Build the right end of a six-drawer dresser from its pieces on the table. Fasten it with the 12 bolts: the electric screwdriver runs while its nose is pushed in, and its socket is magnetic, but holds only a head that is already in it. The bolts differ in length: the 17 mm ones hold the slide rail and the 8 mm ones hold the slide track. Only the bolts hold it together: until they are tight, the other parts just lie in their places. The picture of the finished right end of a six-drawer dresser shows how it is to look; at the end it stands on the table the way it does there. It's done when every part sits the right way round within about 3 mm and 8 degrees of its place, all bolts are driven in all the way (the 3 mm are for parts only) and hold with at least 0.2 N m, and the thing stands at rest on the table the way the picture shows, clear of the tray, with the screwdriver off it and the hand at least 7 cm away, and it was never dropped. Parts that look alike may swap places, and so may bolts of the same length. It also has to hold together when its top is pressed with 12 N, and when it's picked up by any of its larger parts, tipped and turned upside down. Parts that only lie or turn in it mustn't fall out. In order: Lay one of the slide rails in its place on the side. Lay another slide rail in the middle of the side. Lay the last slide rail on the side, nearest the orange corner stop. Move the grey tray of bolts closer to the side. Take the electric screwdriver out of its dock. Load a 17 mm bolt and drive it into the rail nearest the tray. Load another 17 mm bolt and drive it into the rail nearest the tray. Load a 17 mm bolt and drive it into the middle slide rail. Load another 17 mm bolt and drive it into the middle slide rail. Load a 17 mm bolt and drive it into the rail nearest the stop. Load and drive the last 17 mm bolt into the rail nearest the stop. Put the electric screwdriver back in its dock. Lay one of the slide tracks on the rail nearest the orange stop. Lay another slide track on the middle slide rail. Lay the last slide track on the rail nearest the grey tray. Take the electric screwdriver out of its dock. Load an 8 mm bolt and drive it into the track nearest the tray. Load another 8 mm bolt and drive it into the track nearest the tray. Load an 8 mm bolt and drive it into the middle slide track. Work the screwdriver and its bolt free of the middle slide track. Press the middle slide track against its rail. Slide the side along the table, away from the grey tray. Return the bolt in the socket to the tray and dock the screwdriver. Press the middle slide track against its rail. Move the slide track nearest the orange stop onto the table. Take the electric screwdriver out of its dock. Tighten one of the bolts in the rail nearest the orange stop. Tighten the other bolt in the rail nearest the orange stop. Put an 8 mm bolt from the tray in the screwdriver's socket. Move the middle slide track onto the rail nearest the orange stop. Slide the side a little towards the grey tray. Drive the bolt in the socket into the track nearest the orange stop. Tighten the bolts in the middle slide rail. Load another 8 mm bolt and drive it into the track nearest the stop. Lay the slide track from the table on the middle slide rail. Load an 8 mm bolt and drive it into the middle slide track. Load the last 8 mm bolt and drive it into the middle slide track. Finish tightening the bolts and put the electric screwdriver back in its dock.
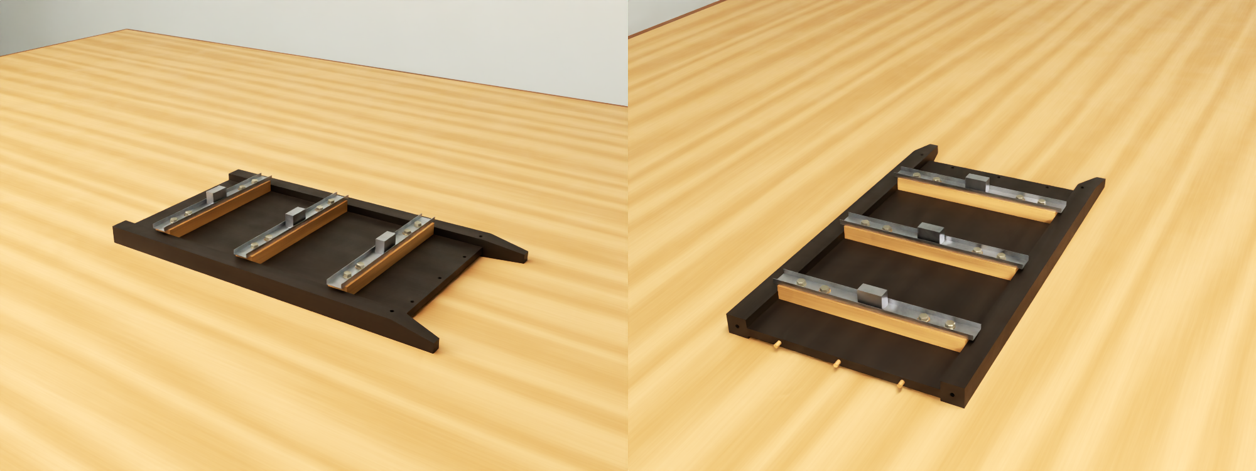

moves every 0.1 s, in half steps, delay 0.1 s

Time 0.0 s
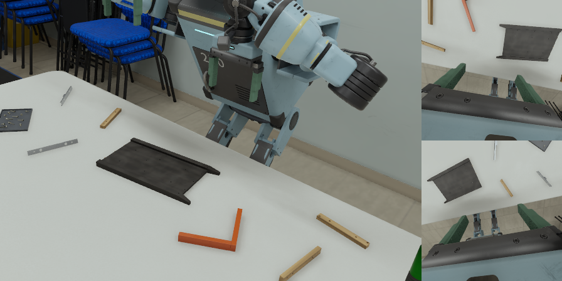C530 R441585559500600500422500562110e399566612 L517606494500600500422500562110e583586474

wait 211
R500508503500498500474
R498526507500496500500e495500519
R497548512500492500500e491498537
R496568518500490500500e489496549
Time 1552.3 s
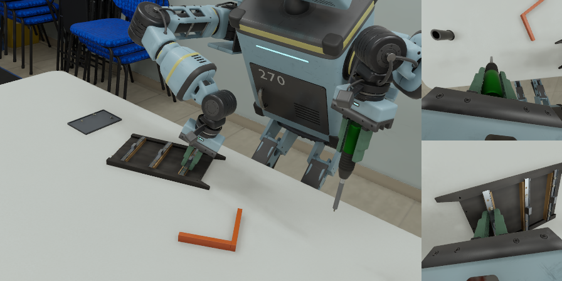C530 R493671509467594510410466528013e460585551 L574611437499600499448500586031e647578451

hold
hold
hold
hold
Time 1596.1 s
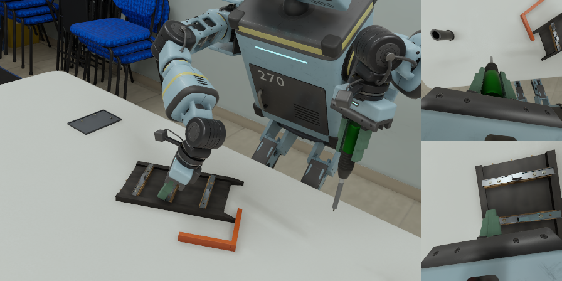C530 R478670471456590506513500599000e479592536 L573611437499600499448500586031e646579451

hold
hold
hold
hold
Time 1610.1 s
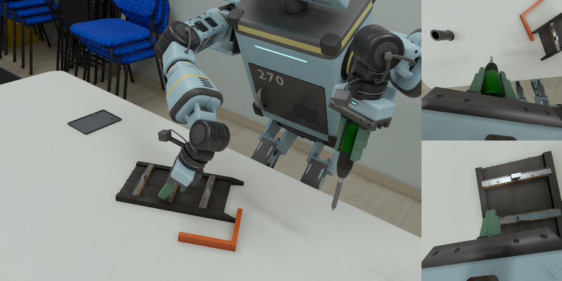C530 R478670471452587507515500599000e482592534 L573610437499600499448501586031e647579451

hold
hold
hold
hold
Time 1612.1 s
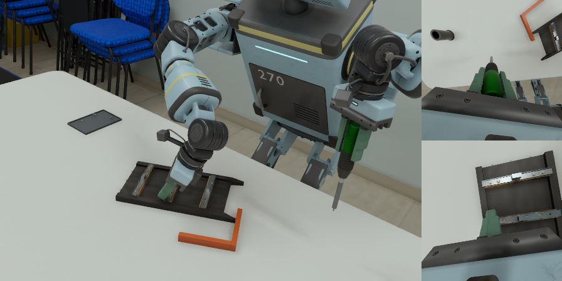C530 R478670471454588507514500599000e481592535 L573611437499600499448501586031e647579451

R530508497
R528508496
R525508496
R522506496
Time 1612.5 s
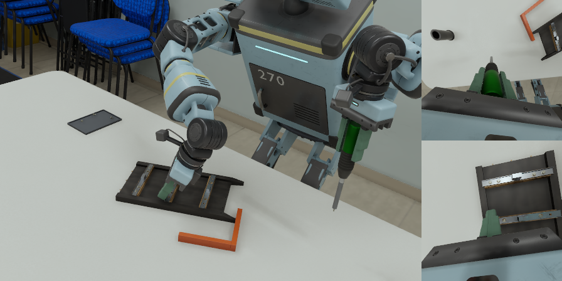C530 R478670471455589506513500599000e480592535 L573611437499600499448501586031e647579451

R519506495
R516506498
R513504497
R510504497
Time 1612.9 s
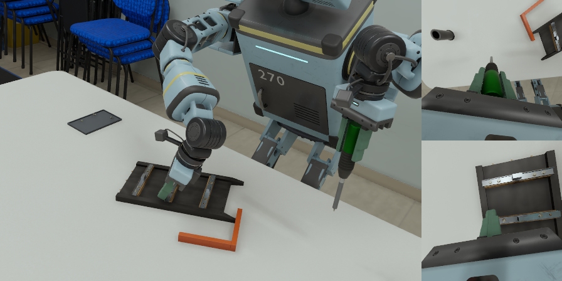C530 R478670471456590506513500599000e479592535 L574611437499600499448500586031e647579451

R506504498
R502504499
R500502500
R498502501
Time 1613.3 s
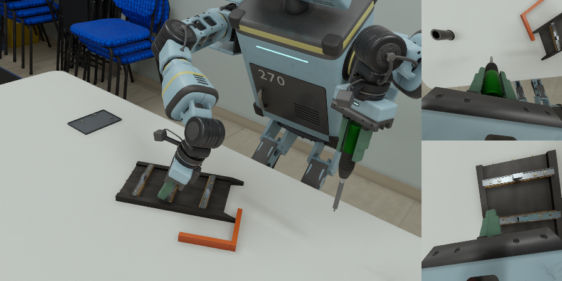C530 R478670471457590505512500599000e479592536 L574611437499600499448500586031e647579451

R497500502
R494500502
R493500501
R493502501
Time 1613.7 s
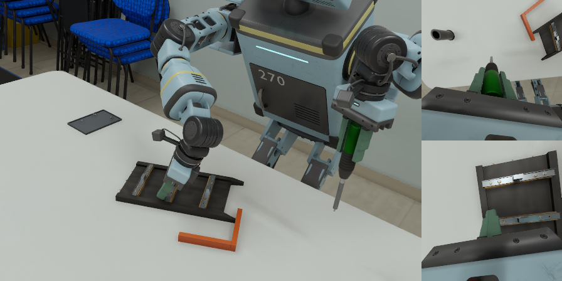C530 R477670471458591505512500599000e478591536 L574611437499600499448500586031e647579451

hold
hold
hold
hold
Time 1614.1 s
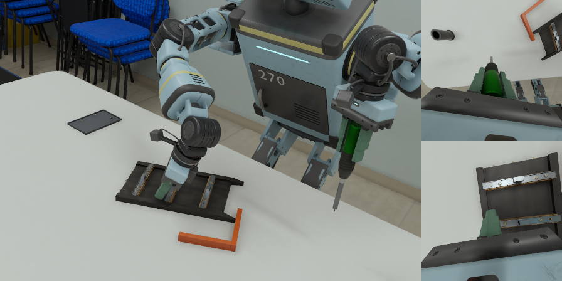C530 R476670472458591505512500599000e477592537 L574611437499600499448500586031e647579451

hold
hold
hold
hold
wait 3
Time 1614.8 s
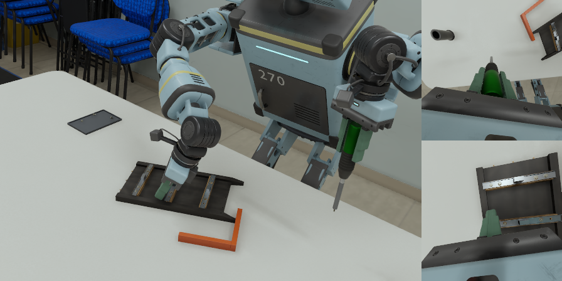C530 R476670472458591505512500599000e477592537 L574611437499600499448500586031e647579451

hold
hold
hold
hold
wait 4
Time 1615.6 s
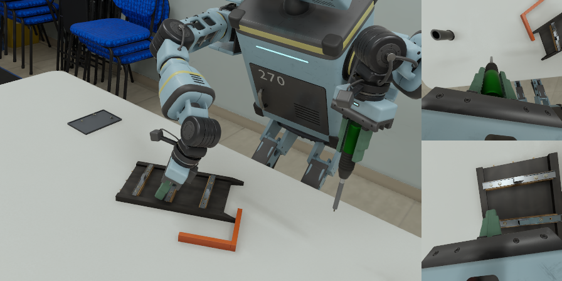C530 R476670472458591505512500599000e477592537 L574611437499600499448500586031e647579451

hold
hold
R498500501
hold
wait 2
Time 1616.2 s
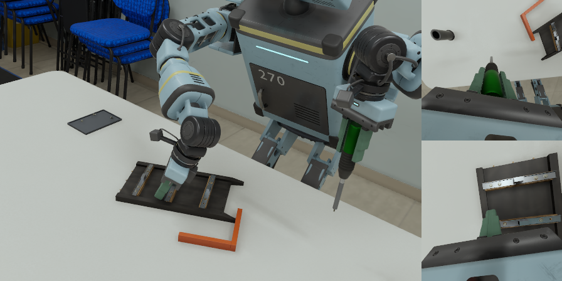C530 R476670472458591505512500599000e477592537 L574611437499600499448500586031e647579451

hold
hold
hold
hold
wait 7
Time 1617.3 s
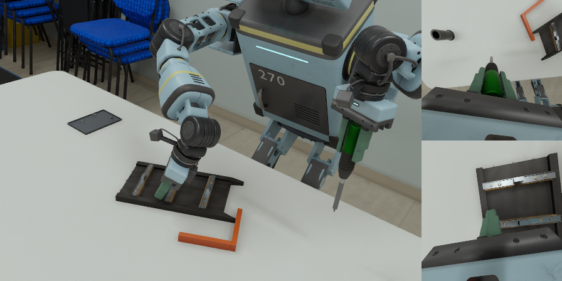C530 R476670472458591505512500599000e477591537 L574611437499600499448500586031e647579451

hold
hold
hold
hold
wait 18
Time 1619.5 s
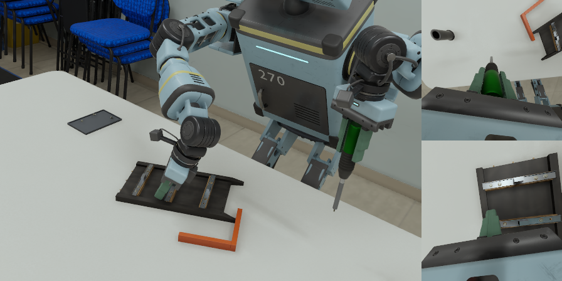C530 R476670472458591505512500599000e477592537 L574611437499600499448500586031e647579451

hold
R500498500
R500486500
R502474499502500499540
R503474500505492496540
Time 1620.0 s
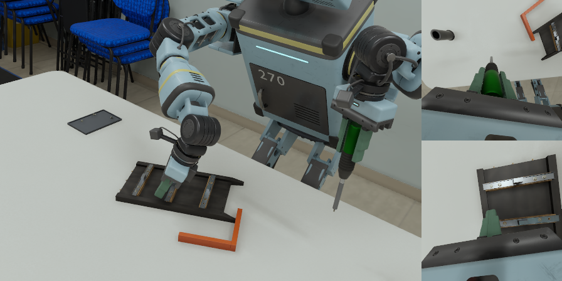C530 R476668472458591505512500599000e477591537 L574611437499600499448500586031e647579451

R505482503506482495540
R507492502508476491527
R508498501510472490500
R508502501511470489500
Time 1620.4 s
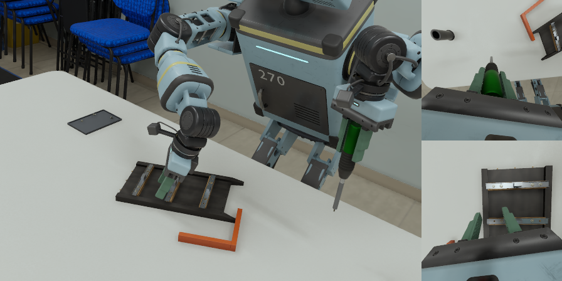C530 R477665472462592505498494600046e476588538 L574611437499600499448500586031e647579451

R507502502511470489500
R507502505510470490500
R508500504508470491500
R510502503507470489500
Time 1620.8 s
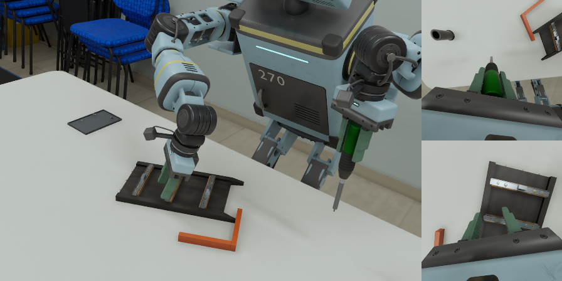C530 R479666473468595504475488596046e473589539 L574611437499600499448500586031e647579451

R510504503509470488500
R507502502510470490500
R507500499507470489500
R508500501505470491500
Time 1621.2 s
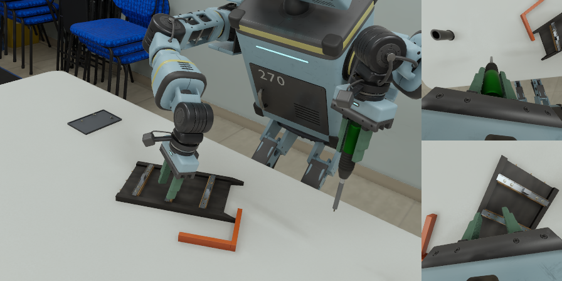C530 R481666473475597504453485587046e472589541 L574611437499600499448500586031e647579451

R510502503505468491500
R508502501507468489500
R508500501504470489500
R508500501504470489500
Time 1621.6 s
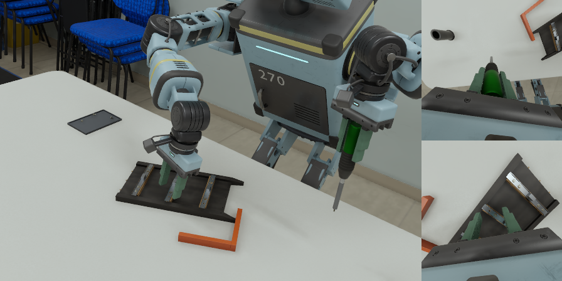C530 R483666473482598503433486573046e470590542 L574611437499600499448500586031e647579451

R510500503503468490500
R507502502503468490500
R507500502503468490500
R507500502503468490500
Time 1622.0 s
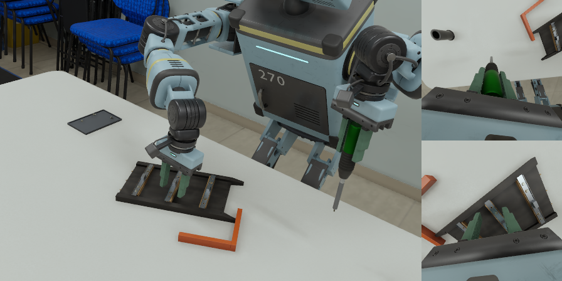C530 R485666473489599501417490554046e468592543 L574611437499600499448500586031e647579451

R510500503503468490500e495500504
R510502503501470492500
R510500503501470492500
R508502504501472492500
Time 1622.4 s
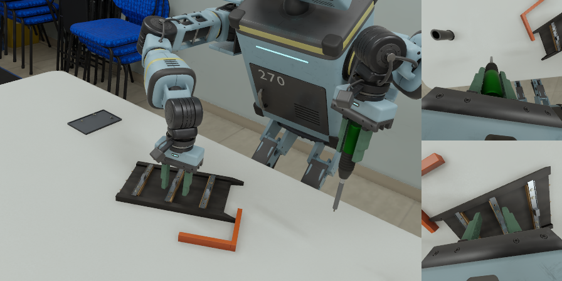C530 R486666474496600501406496533046e466592544 L574611437499600499448500586031e647579451

R506500501499476493500
R504500499499486496500
hold
hold
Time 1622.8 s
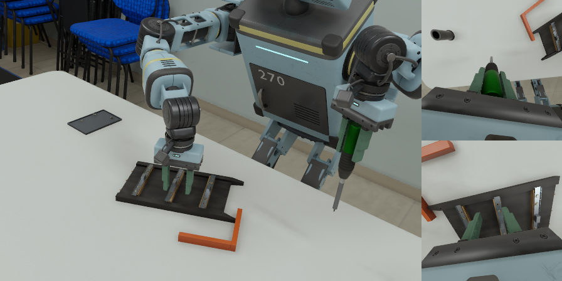C530 R488666474500600501402500519046e465593545 L574611437499600499448500586031e647579451

hold
hold
hold
hold
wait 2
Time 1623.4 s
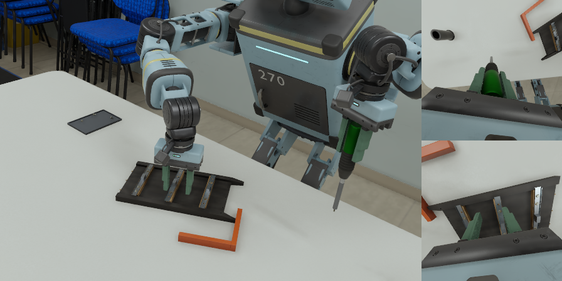C530 R488666474500600501402500519046e465593545 L574611437499600499448500586031e647579451

hold
hold
hold
hold
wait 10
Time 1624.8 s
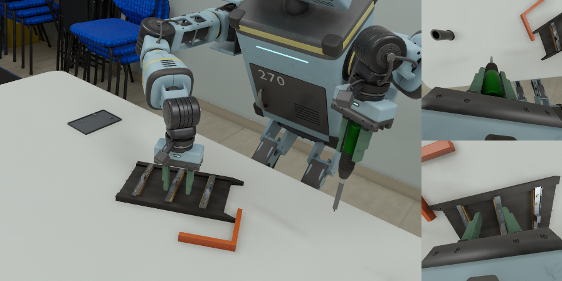C530 R488666474500600501402500519046e465593545 L574611437499600499448500586031e647579451

hold
hold
hold
hold
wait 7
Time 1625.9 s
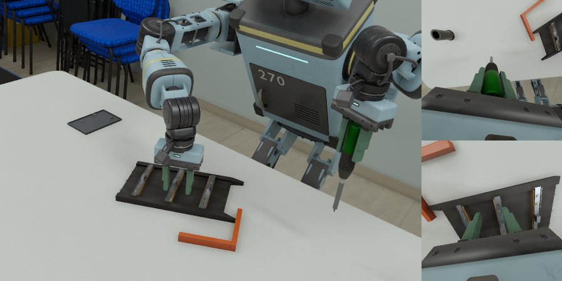C530 R488666474500600501402500519046e465593545 L574611437499600499448500586031e647579451

hold
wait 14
R498500507500500500471
R495498519
R492496529
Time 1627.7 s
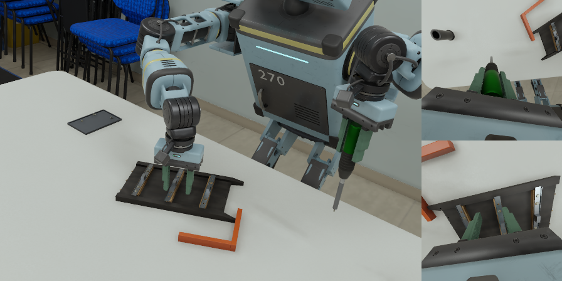C530 R488666475500600501402500519045e465593546 L574611437499600499448500586031e647579451

R492496535
R494496538
R496494537
R495498529500502500500
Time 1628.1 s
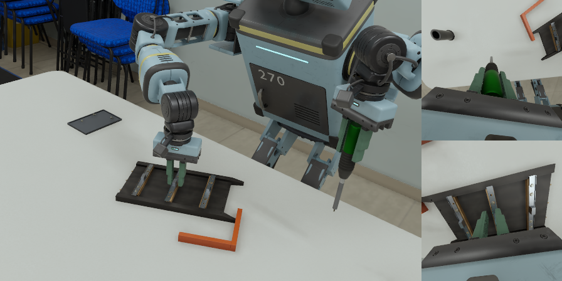C530 R486666482500600500402500519017e460592551 L574611437499600499448500586031e647579451

R495508517
R498510507
hold
R500502500
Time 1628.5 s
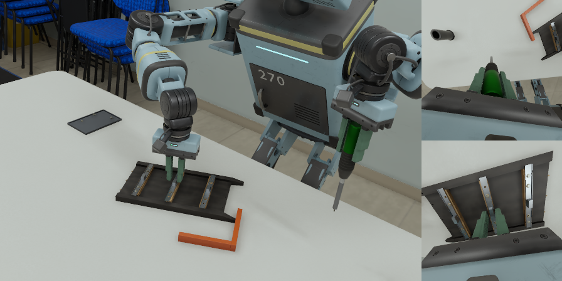C530 R485667486500600500402500520017e457591554 L574611437499600499448500586031e647579451

hold
hold
hold
hold
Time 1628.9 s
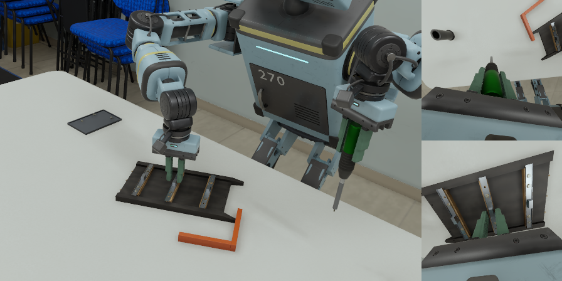C530 R485667486500600500402500520017e457591554 L574611437499600499448500586031e647579451

hold
hold
hold
hold
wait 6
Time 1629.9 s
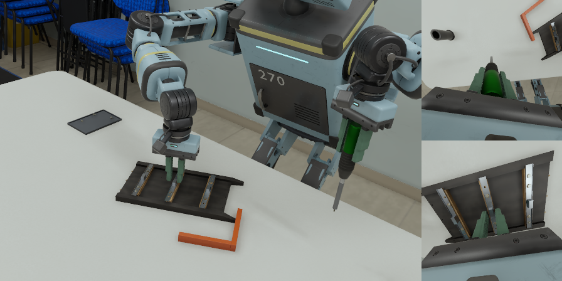C530 R485667486500600500402500520017e457592554 L574611437499600499448500586031e647579451

R500504500
R500508500
R500508500
R500508500
R500508500
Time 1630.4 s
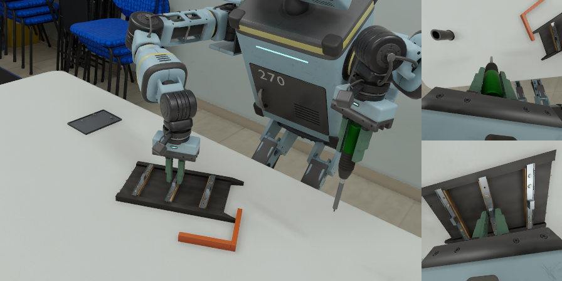C530 R485668486500600500402500520017e457592554 L574611437499600499448500586031e647579451

R500506500
hold
R500500500500500500497
R500500500500500500509
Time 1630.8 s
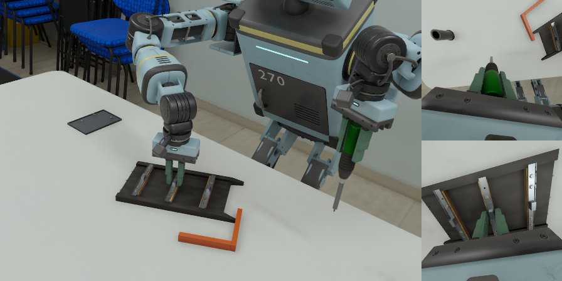C530 R485669486500600500402500520017e457593554 L574611437499600499448500586031e647579451

R500500500500500500497
hold
hold
R498500501500500500497
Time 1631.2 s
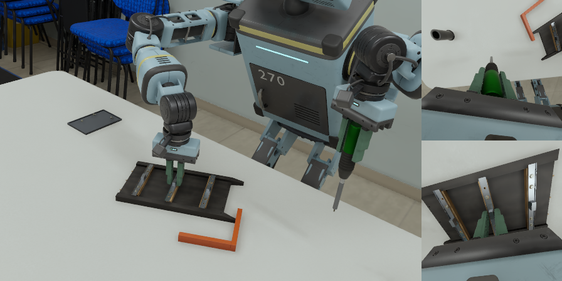C530 R485669485500600500402500520012e457593554 L574611437499600499448500586031e647579451

hold
R500500500500500500497
hold
hold
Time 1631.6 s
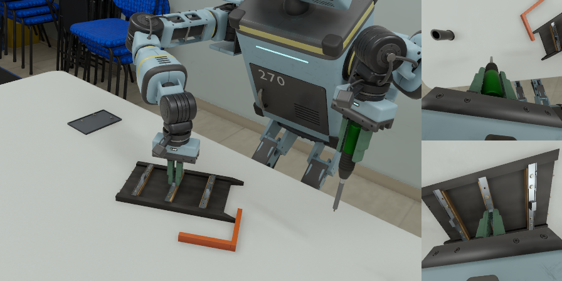C530 R485669486500600500402500520007e457593554 L574611437499600499448500586031e647579451

hold
hold
hold
hold
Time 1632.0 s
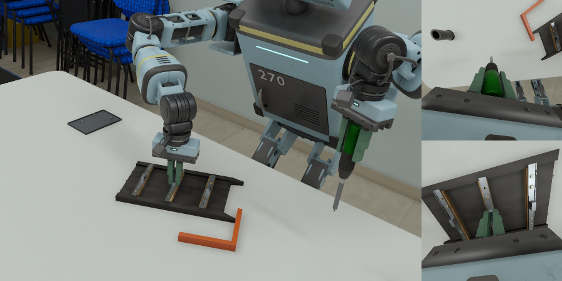C530 R485669486500600500402500520007e457593554 L574611437499600499448500586031e647579451

hold
hold
hold
hold
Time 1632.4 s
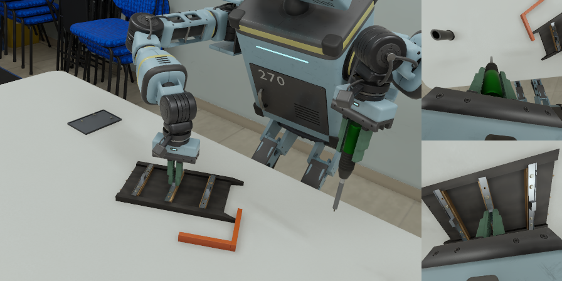C530 R485669486500600500402500520007e457593554 L574611437499600499448500586031e647579451

hold
hold
hold
hold
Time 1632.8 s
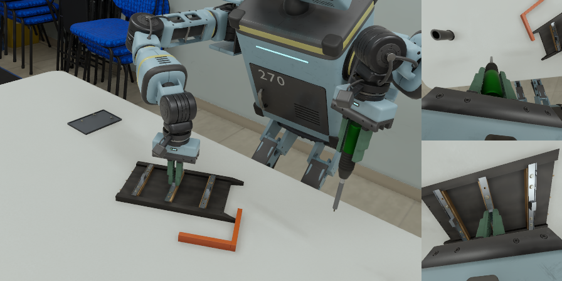C530 R485669486500600500402500520007e457593554 L574611437499600499448500586031e647579451

hold
hold
hold
hold
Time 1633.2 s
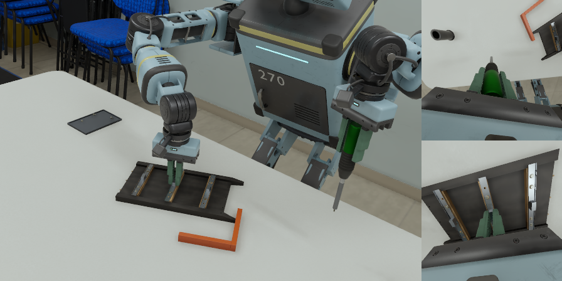C530 R485669486500600500402500520007e457593554 L574611437499600499448500586031e647579451

R498498501
R498496501
hold
R499494498
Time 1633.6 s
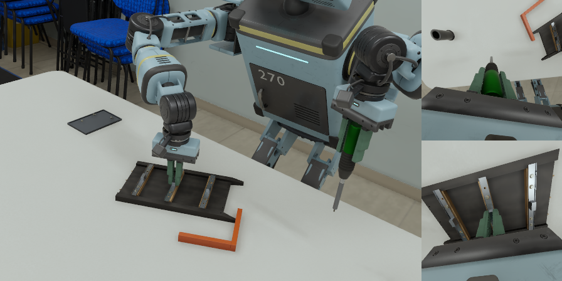C530 R485669486500600501402500520007e457593554 L574611437499600499448500586031e647579451

R499492498
hold
hold
hold
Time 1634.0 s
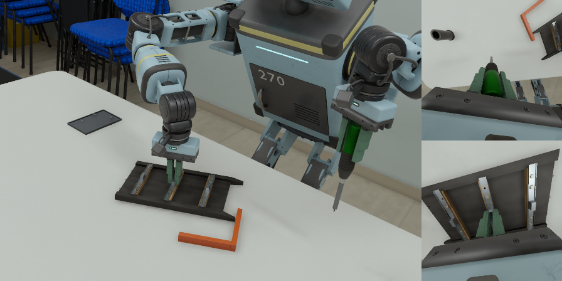C530 R485668485500600501402500520007e457593554 L574611437499600499448500586031e647579451

R500496500
hold
hold
hold
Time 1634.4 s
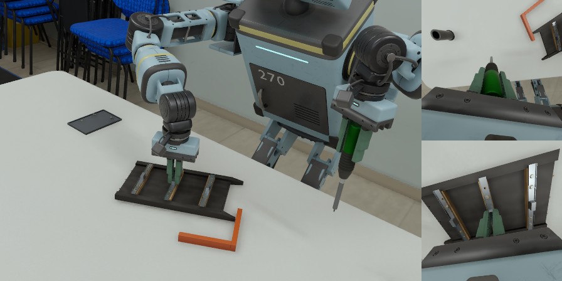C530 R485668485500600500402500520007e457592554 L574611437499600499448500586031e647579451

hold
hold
hold
hold
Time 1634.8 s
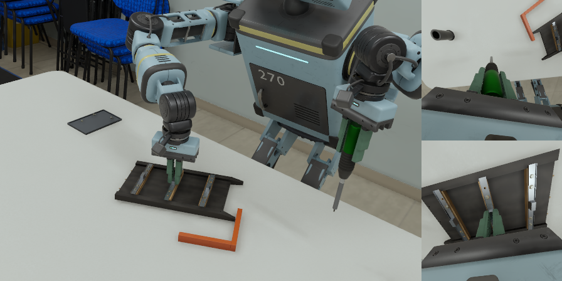C530 R485668485500600500402500520007e457592554 L574611437499600499448500586031e647579451

hold
hold
hold
hold
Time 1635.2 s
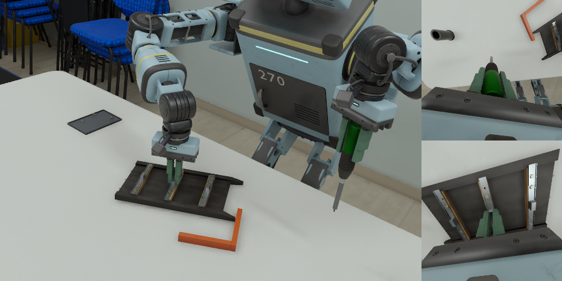C530 R485668485500600500402500520007e457592554 L574611437499600499448500586031e647579451

hold
hold
hold
hold
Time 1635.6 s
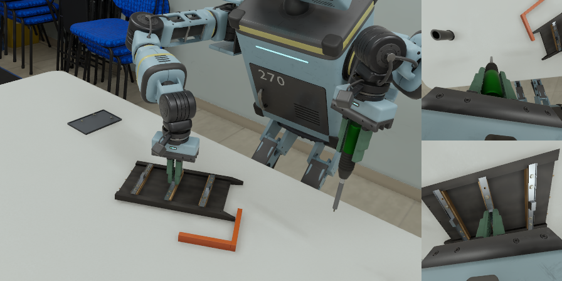C530 R485668485500600500402500520007e457592554 L574611437499600499448500586031e647579451

hold
hold
hold
hold
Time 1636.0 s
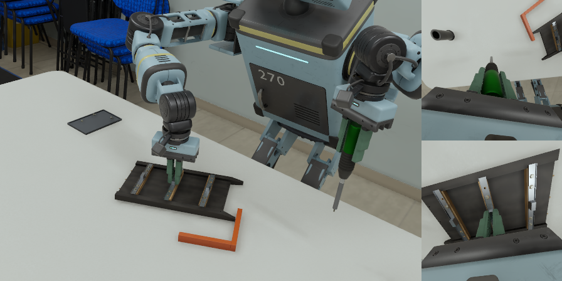C530 R485668485500600500402500520007e457592554 L574611437499600499448500586031e647579451

hold
hold
hold
hold
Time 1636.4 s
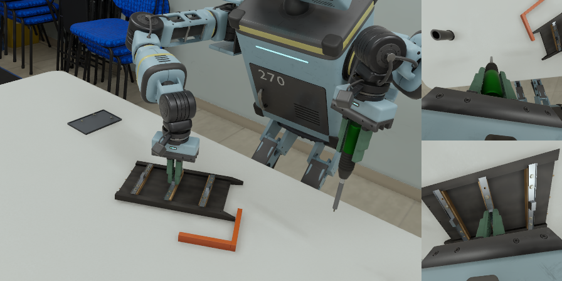C530 R485668485500600500402500520007e457592554 L574611437499600499448500586031e647579451

hold
hold
hold
hold
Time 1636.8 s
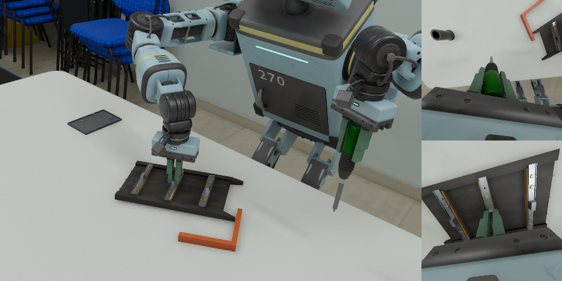C530 R485668485500600500402500520007e457592554 L574611437499600499448500586031e647579451

hold
hold
hold
hold
